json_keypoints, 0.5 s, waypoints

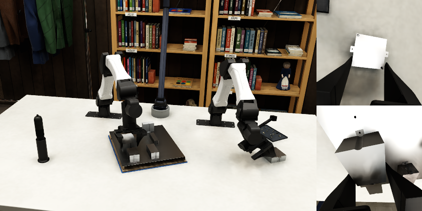R 437 -80 50, 22 10 -97, -42 91 0, 69. L 369 520 41, -16 48 -86, 91 41 6, 75. Camera 1689 208 791, -91 -12 -40, -14 99 2
{"right": {"points": [409.8, -91.8, 166.6, 455.6, -120.1, 50.5, 417.8, -39.3, 50.1]}, "left": {"points": [388.0, 461.8, 144.1, 411.9, 539.2, 43.7, 326.1, 500.0, 37.6]}}

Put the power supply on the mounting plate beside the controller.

{"right": {"points": [410.0, -92.0, 166.9, 455.9, -120.3, 50.8, 418.1, -39.5, 50.4]}, "left": {"points": [390.1, 478.6, 121.4, 405.3, 553.7, 17.7, 321.0, 511.1, 17.5]}}
